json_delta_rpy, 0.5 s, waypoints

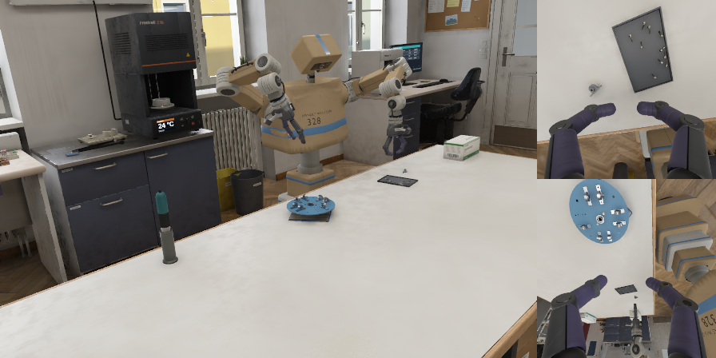R 350 -398 276, 10 43 -90, -97 25 1, 56, tips 0 -36 146, 0 36 146. L 408 138 101, -1 0 -100, -13 -99 0, 27, tips 0 22 130, 0 -22 130. Base. Camera 1531 -1494 643, -74 59 -31, 64 77 -7

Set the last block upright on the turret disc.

{"right": {"position": {"x": 0.0, "y": -0.2, "z": -0.1}, "rotation": {"roll": -0.1, "pitch": 0.0, "yaw": 0.0}, "grip": 0.45, "thumb": {"thumb_x": 0.0, "thumb_y": 0.0, "thumb_z": 0.1}, "index": {"index_x": 0.0, "index_y": 0.3, "index_z": 0.0}}, "left": {"position": {"x": 0.0, "y": 0.1, "z": 0.0}, "rotation": {"roll": 0.1, "pitch": 0.0, "yaw": 0.0}, "thumb": {"thumb_x": 0.0, "thumb_y": -0.1, "thumb_z": 0.0}, "index": {"index_x": 0.0, "index_y": -0.5, "index_z": 0.0}}, "base": {"forward": 0.1, "left": 36.1, "turn_left": 0.0}}
